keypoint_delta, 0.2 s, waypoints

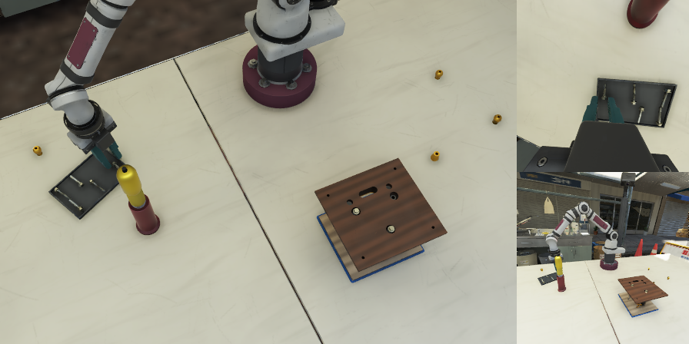R -309 974 585, 6 100 7, -66 9 -75, 19. Camera 1005, 0 87 49, 100 0 0

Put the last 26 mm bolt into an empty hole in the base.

R500501500499500500499500500
